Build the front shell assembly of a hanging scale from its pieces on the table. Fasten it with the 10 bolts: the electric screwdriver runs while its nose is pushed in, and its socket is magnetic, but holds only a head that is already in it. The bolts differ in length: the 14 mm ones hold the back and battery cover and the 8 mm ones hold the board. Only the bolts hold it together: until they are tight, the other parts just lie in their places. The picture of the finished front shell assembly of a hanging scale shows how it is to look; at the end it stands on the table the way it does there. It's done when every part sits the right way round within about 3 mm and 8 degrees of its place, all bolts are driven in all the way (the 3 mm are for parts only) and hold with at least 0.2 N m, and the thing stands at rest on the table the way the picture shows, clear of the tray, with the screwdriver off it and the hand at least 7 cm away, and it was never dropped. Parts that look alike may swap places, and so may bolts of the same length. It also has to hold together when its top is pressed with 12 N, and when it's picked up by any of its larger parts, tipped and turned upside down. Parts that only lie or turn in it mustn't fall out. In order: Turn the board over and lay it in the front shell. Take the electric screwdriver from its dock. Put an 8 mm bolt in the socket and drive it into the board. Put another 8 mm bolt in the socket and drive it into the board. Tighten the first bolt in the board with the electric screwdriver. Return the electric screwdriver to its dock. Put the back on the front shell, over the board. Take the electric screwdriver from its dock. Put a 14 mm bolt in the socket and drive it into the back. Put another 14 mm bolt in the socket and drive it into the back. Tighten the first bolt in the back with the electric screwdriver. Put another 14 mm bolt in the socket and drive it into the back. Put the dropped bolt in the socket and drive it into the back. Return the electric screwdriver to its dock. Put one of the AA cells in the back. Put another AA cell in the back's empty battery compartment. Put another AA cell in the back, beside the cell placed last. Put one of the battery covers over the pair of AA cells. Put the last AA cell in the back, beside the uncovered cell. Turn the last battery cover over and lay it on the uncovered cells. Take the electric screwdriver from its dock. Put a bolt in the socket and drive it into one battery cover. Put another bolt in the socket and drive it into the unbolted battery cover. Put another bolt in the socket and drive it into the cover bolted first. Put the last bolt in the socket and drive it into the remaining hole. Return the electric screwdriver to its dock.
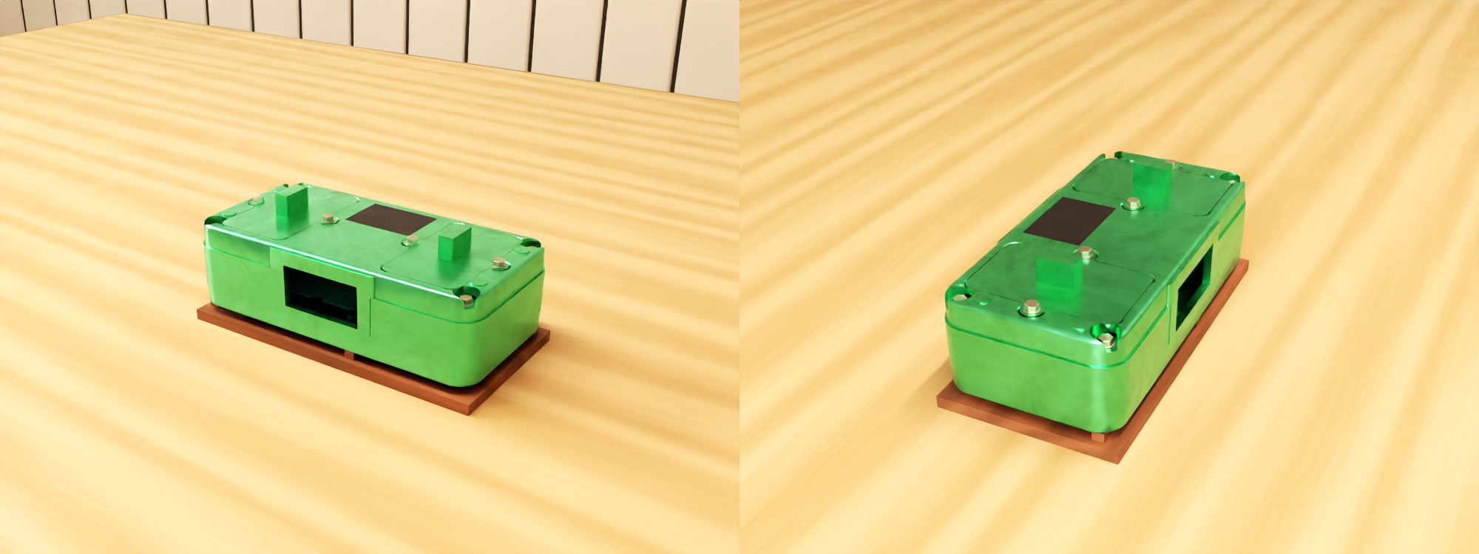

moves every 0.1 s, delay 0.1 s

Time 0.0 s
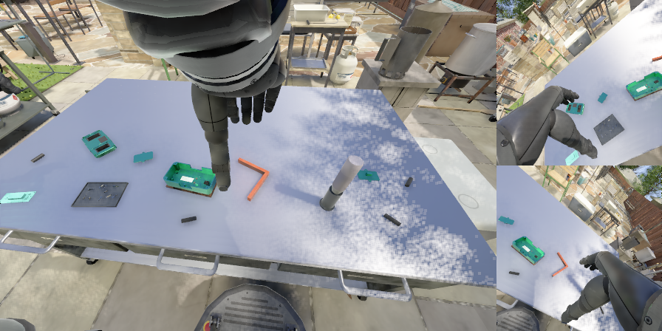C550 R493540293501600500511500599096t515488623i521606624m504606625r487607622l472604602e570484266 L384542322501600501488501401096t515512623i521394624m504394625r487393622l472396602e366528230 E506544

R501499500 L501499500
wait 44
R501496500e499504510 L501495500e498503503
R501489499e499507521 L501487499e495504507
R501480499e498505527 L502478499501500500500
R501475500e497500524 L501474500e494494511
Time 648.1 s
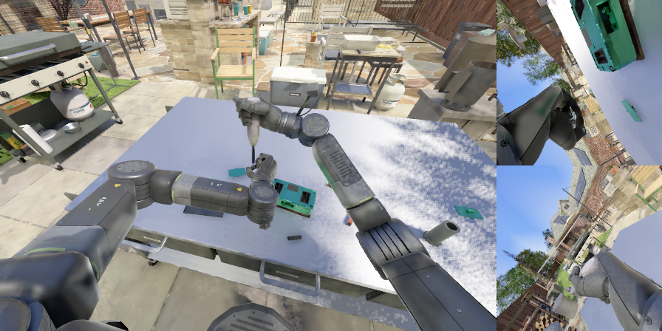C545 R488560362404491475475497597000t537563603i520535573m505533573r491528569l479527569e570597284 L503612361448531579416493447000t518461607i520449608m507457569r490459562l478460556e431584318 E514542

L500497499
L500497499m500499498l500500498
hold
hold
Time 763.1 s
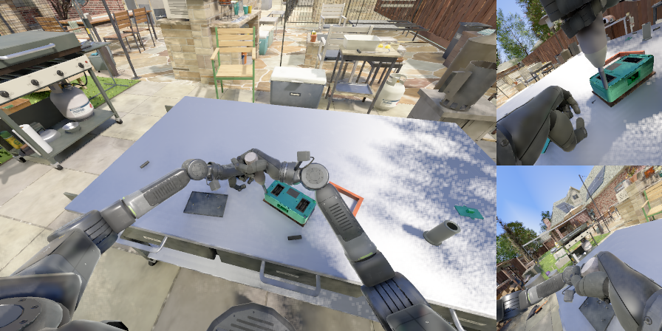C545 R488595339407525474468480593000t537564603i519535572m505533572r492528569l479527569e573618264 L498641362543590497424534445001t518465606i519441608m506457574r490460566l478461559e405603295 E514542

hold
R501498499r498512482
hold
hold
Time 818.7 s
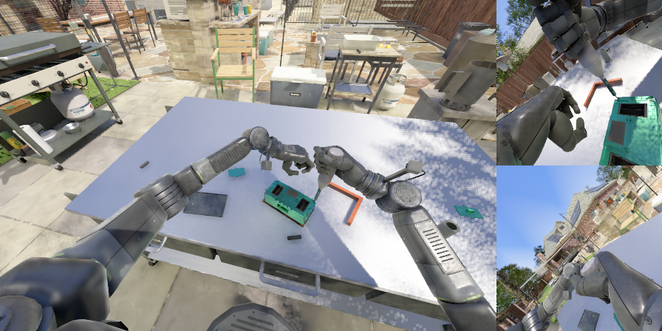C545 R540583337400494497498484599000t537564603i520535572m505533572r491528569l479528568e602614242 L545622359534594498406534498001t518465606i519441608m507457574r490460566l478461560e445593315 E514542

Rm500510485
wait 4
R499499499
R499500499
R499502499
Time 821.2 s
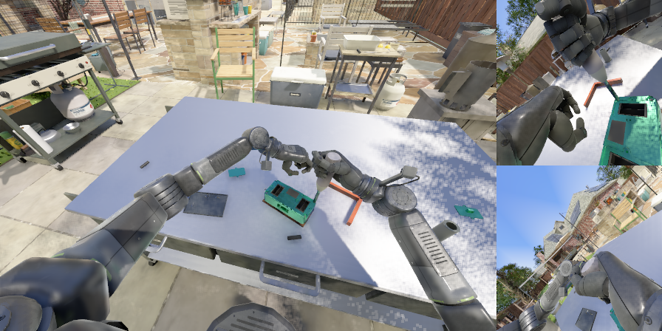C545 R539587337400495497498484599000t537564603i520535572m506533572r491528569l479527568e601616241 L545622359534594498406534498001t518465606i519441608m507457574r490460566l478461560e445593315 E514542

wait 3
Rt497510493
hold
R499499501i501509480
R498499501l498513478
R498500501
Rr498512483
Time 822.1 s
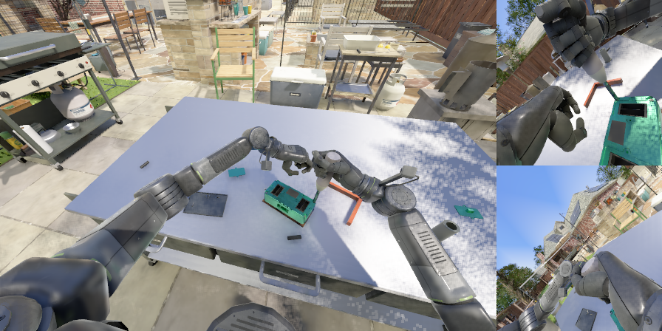C545 R539587337400494497498484599000t537565602i519535572m506533572r491528569l479527568e600616241 L545622359534594498406534498001t518465606i519441608m507457574r490460566l478461560e445593315 E514542

R498500499
hold
R499499498
Rt497509495
R500499499
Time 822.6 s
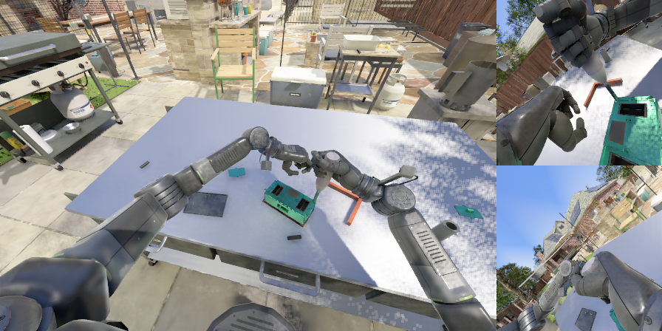C545 R539587337400495497498484599000t537565602i519535572m506533572r491528569l479527568e601616241 L545622359534594498406534498001t518465606i519441608m507457574r490460566l478461560e445593315 E514542

hold
R500499500
Rm499509484
hold
R499498500
hold
R499498499
Rr499512483l499513477
hold
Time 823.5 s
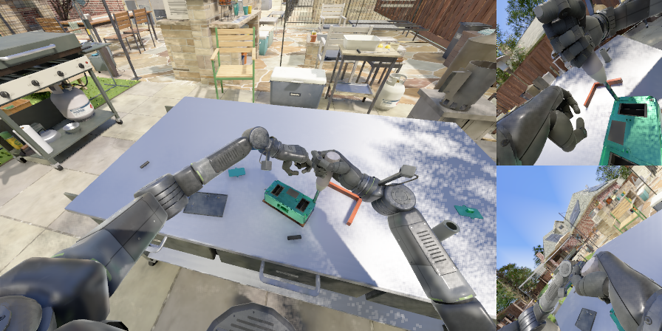C545 R539587337400495497498484599000t536564603i519535572m505533572r491528569l479527568e600616241 L545622359534594498406534498001t518465606i519441608m507457574r490460566l478461560e445593315 E514542

Rm500510484
hold
Ri502509480e472518502
hold
hold
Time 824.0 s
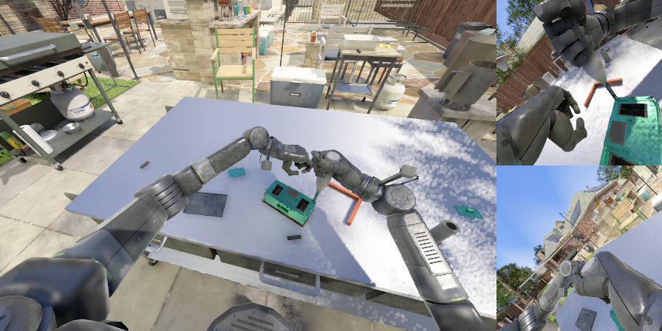C545 R539587337400495497498484599000t536564603i519535572m505533572r491528569l479527568e597618241 L545622359534594498406534498001t518465606i519441608m507457574r490460566l478461560e445593315 E514542

hold
hold
hold
hold
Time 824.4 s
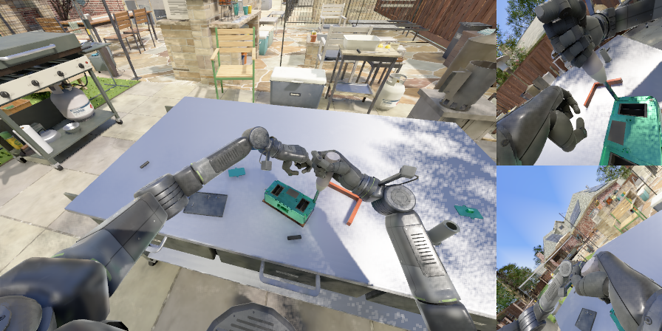C545 R539587337400495497498484599000t536564603i520535572m505533572r491528569l479527568e593621242 L545622359534594498406534498001t518465606i519441608m507457574r490460566l478461560e445593315 E514542

hold
hold
hold
Rm500510485
Rt497510494l498513478
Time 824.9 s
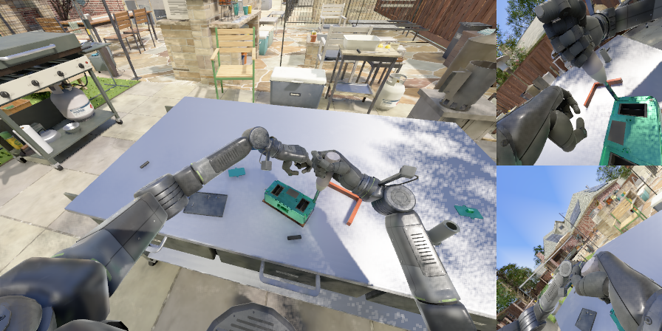C545 R539587337400495497498484599000t536564603i520535572m505533572r491528569l479527568e593621242 L545622359534594498406534498001t518465606i519441608m507457574r490460566l478461560e445593315 E514542

Rr498512483
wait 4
Rl499513478
hold
hold
Rt497510493
hold
hold
R499499499r499512483
R499502499501500500500
R499505499
R499507499
R499505500
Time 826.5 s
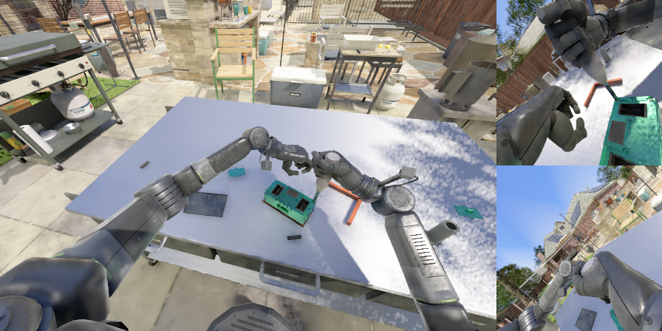C545 R539588337400495497498483599000t536565602i520535572m506533572r492528569l479528568e593621242 L545622359534594498406534498001t518465606i519441608m507457574r490460566l478461560e445593315 E514542

R499504500500500501500t498509495
hold
R499503500500499502500
R499503500
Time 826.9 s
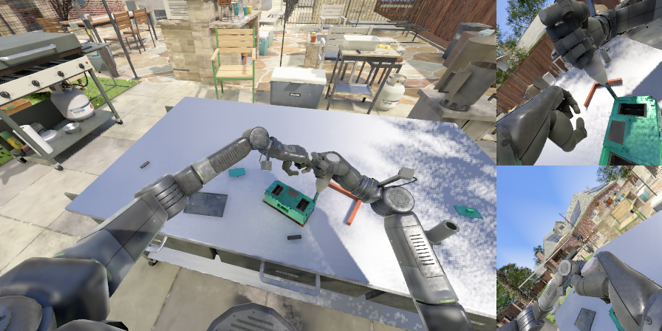C545 R539588338400495498498483599000t537564602i520535572m506533572r492528569l479528568e593621242 L545622359534594498406534498001t518465606i519441608m507457574r490460566l478461560e445594316 E514542

R499504500
Rr498512483
R499503499
hold
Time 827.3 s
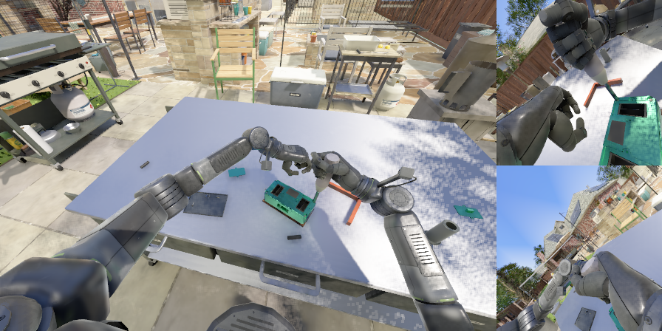C545 R539589338400495497498484599000t537564603i520535572m506533572r491528569l479528568e593621242 L545622359534594498406534498001t518465606i519441608m507457574r490460566l478461560e445593316 E514542

hold
R499503500
Rm499510485
Rt497510494
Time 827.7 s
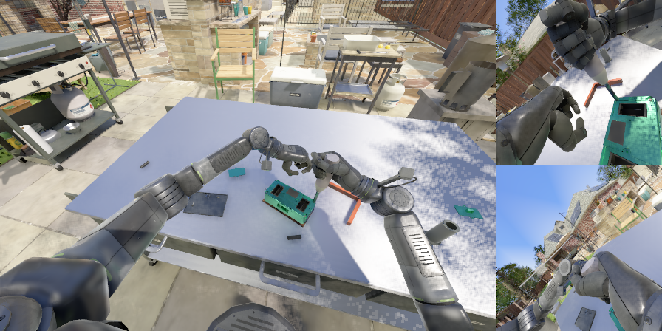C545 R539589338400495497498484599000t537564603i520535572m506533572r491528569l479528568e593621242 L545622359534594498406534498001t518465606i519441608m507457574r490460566l478461560e445593316 E514542

hold
hold
Rl498513478
hold
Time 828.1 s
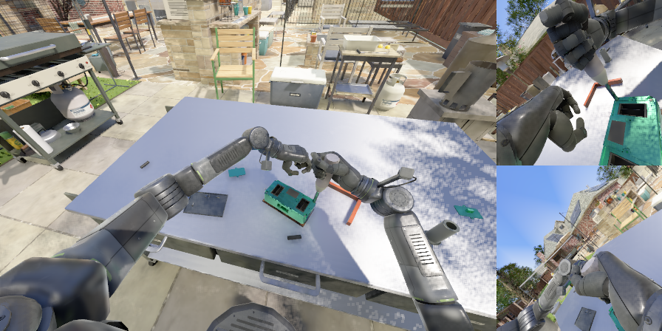C545 R539589338400495497498484599000t537564603i520535572m505533572r491528569l479528568e593621242 L545622359534594498406534498001t518465606i519441608m507457574r490460566l478461560e445593316 E514542

hold
hold
Re475513500
Rt497510493
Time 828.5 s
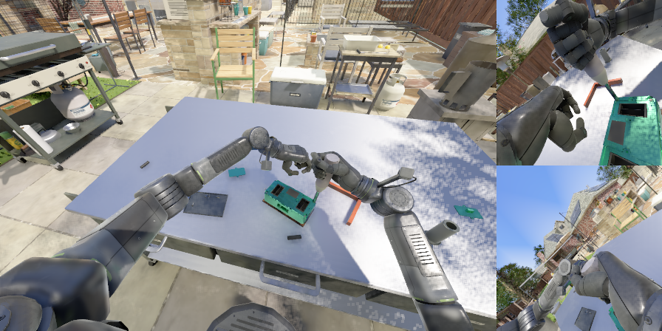C545 R539589338400495497498484599000t537564603i520535572m505533572r491528569l479527568e593621242 L545622359534594498406534498001t518465606i519441608m507457574r490460566l478461560e445593316 E514542

hold
R499503499
R499504499501500502500
Ri501509480
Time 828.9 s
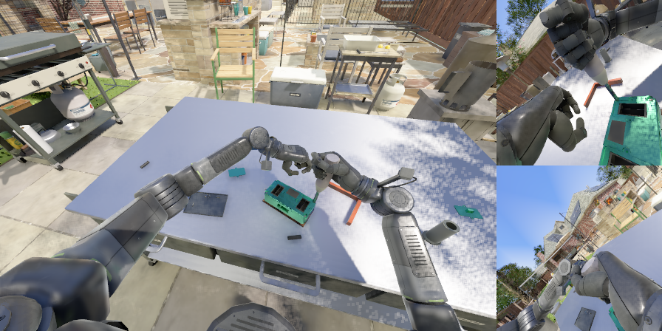C545 R539589338400495497498484599000t537565602i520535572m505533572r491528569l479527568e588624242 L545622359534594498406534498001t518465606i519441608m507457574r490460566l478461560e445593316 E514542

Rm500510485
hold
Rl499513478
hold
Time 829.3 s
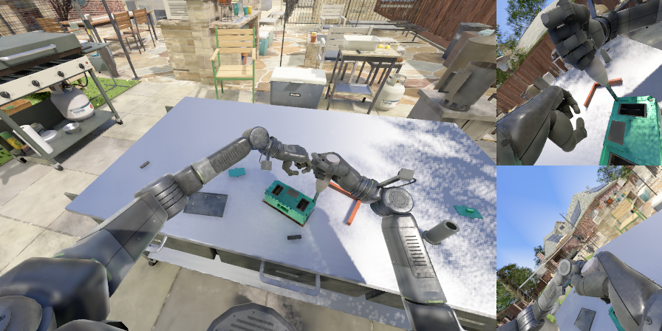C545 R539589338400495497498483599000t537565602i519535572m505533572r491528569l479527568e587624242 L545622359534594498406534498001t518465606i519441608m507457574r490460566l478461560e445593316 E514542

R499504500t497509495
hold
hold
hold
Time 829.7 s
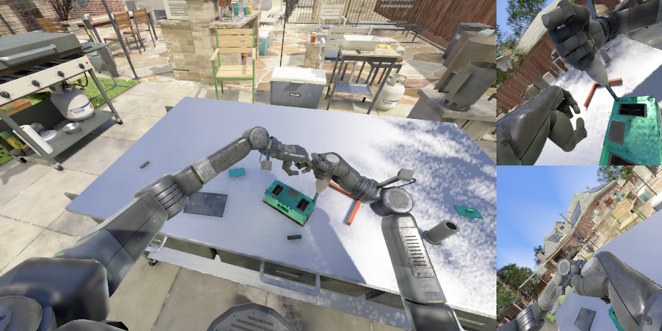C545 R539589338400495497498483599000t537565602i519535572m506533572r491528569l479528568e587624242 L545622359535594498406534498001t518465606i519441608m507457574r490460566l478461560e445593316 E514542

hold
hold
hold
R498504500
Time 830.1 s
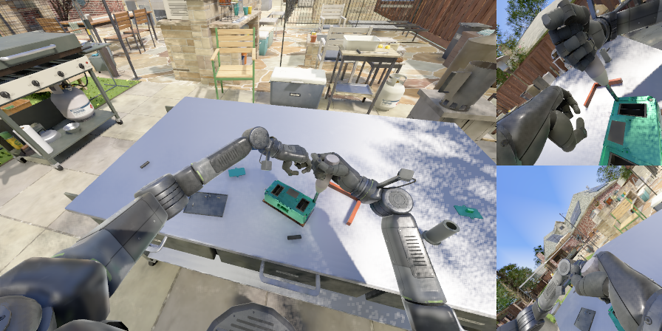C545 R539589338400495497498483599000t537565603i519535572m506533572r491528569l479528568e587624242 L545622359534594498406534498001t518465606i519441608m507457574r490460566l478461560e445593316 E514542

Rl498513478
hold
Rl499513478
R499503500l498513478
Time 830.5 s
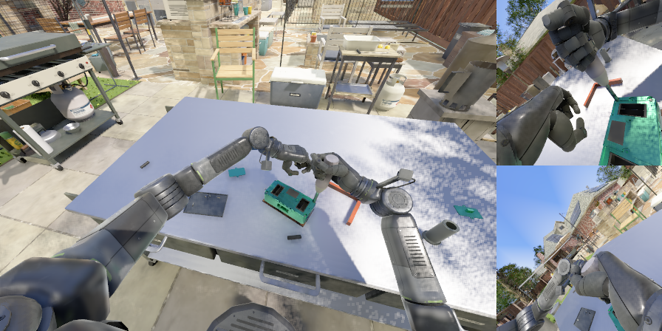C545 R539590338400495497498483599000t537565603i519535572m506533572r491528569l479527568e587624242 L545622359534594498406534498001t518465606i519441608m507457574r490460566l478461560e445593316 E514542

hold
Rl499513478
Rl498513478
Rr499512483
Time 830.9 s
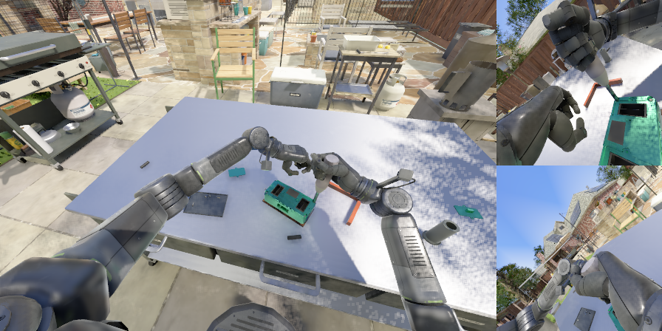C545 R539590338400495497498483599000t537565603i519535572m506533572r491528569l479527568e587624242 L545622359534594498406534498001t518465606i519441608m507457574r490460566l478461560e445593316 E514542

R499504500l498513478
hold
hold
hold
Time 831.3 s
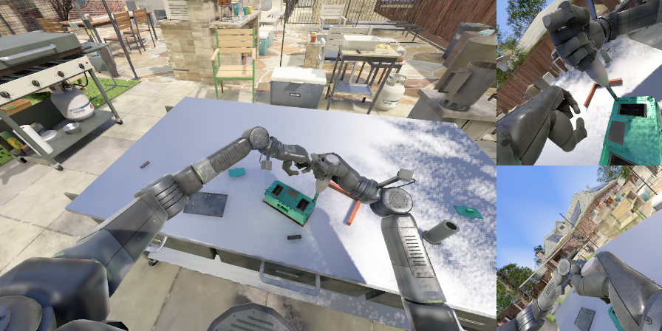C545 R539590338400495497498483599000t537565603i519535572m506533572r492528569l479527568e587624242 L545622359535594498406534498001t518465606i519441608m507457574r490460566l478461560e445593316 E514542

Rl499513478
Re480509501
Rt497510494r498512483
R499503500
R498500500500499501500
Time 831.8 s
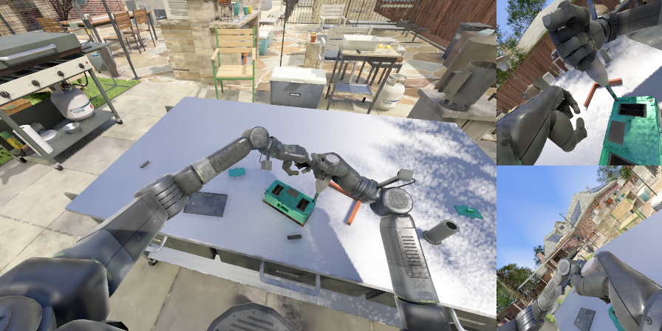C545 R539590338400495497498483599000t537565603i519535572m506533572r491528569l479528568e584626243 L545622359535594498406534498001t518465606i519441608m507457574r490460566l478461560e445593316 E514542

R500498500
R502497500501500502500
R507497500500500505500i502509480
R513497501500500508500
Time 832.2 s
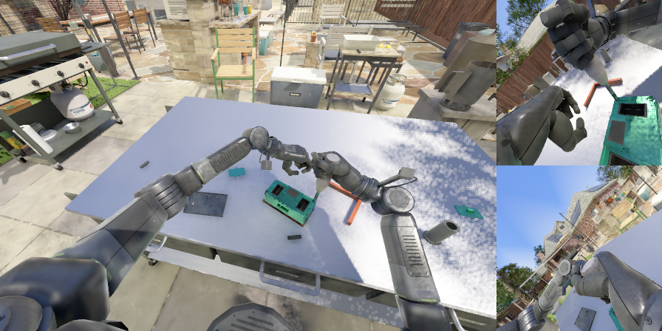C545 R540588337400494497498484599000t537565603i519535572m506533572r491528569l479528568e584625243 L545622359534594498406534498001t518465606i519441608m507457574r490460566l478461560e445593315 E514542

R518497501500500512500l498513478
R522497502499500513500t497510493
R523498502499500514500
R522499503499500514500l499513478
